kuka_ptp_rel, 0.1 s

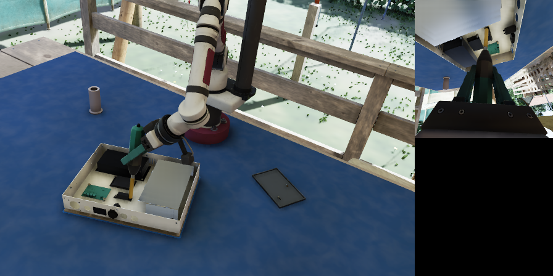R joints -25 36 104 -66 71 131, 405 20 140, 16 -63 -76, 98 1 20, 34. Camera 969 546 768, -71 -39 -58, -54 84 9

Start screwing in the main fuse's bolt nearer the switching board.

PTP_REL {A1 0.27, A2 1.63, A3 -3.13, A4 0.58, A5 2.76, A6 -3.73}
GRIP(0.0)
